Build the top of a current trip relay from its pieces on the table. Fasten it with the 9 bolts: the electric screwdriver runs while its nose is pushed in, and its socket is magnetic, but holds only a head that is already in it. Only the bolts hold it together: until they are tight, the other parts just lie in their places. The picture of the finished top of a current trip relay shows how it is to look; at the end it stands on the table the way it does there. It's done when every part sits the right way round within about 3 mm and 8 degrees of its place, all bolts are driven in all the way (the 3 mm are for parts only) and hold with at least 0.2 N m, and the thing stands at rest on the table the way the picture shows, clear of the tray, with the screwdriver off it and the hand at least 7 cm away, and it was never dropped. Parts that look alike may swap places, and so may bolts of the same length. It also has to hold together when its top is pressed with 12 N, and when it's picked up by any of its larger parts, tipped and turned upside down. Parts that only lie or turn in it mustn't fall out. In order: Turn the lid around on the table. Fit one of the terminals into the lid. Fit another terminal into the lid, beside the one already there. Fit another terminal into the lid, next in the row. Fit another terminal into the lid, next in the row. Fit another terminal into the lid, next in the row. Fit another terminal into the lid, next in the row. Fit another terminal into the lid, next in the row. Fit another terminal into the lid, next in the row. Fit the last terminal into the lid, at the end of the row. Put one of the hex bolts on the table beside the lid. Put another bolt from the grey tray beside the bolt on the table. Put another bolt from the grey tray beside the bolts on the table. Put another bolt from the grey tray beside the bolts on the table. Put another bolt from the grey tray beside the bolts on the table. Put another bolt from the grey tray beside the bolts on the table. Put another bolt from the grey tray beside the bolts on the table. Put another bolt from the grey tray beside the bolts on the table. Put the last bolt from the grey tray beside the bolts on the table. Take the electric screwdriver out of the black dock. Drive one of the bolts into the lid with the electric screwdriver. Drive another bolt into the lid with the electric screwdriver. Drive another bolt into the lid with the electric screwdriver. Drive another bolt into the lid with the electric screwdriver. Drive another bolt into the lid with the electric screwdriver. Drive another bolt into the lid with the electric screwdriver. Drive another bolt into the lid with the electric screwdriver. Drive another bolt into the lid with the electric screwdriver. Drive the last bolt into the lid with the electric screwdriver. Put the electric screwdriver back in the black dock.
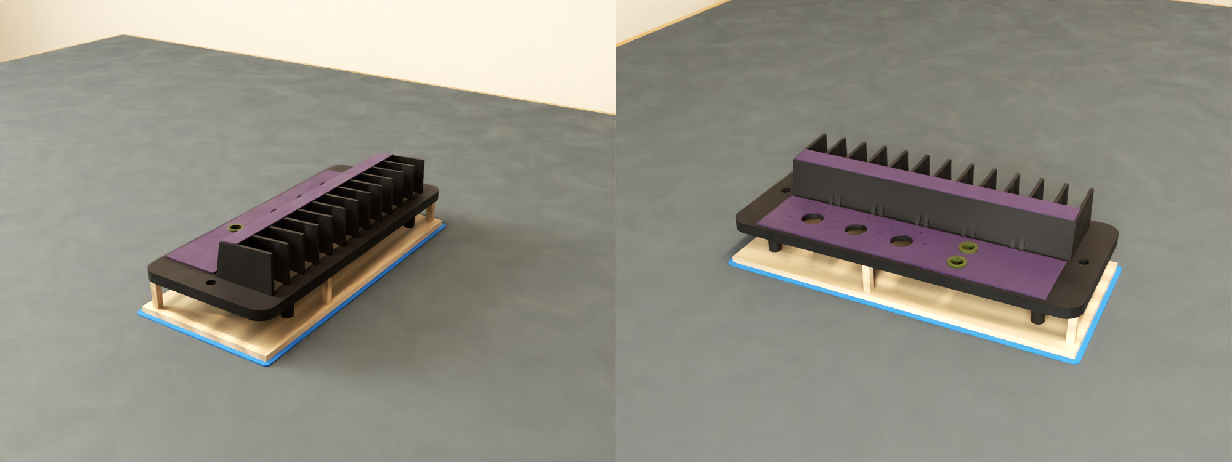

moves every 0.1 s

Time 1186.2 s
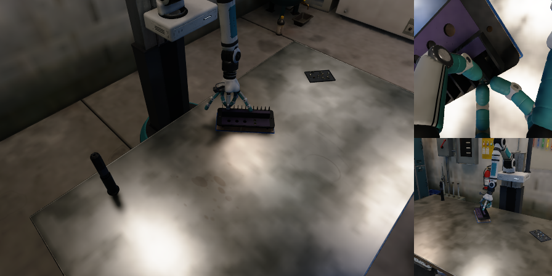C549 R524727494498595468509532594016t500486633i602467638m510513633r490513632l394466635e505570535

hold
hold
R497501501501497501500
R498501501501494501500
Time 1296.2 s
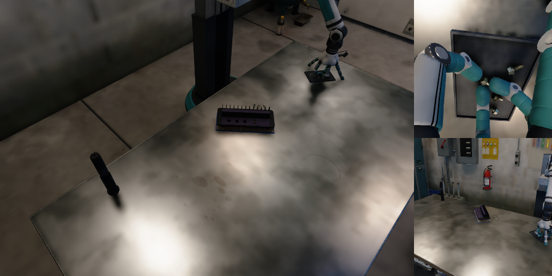C549 R663741576499600500435500424015t500485630i603466637m509513631r490513631l401468639e606606619

Rt500501500m499499499r501499499
hold
Rt500501500
Ri496501503m499499500r501499500
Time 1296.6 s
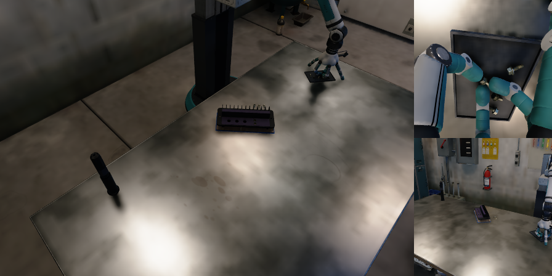C549 R663741575499600500435500424014t500486630i603466637m509512631r490513631l401468639e606606619

hold
hold
Rt500501500i497501502m498499499r502499499
hold
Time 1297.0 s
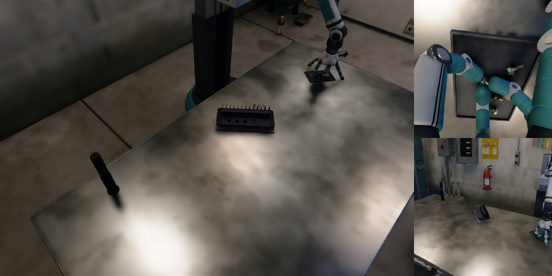C549 R663740575499600500435500424013t500486630i603466638m509511631r490512631l401468639e606606619

Rr502499499
Ri497501502
Ri496501503
Ri495502503
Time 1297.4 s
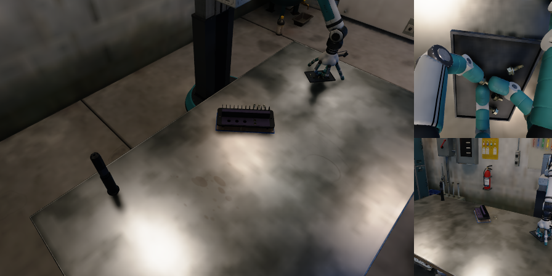C549 R663741575499600500435500424012t500487630i603466637m509511631r490512631l401468639e606606619

Ri496501503
Ri497501502
Ri495502503
Ri497501502
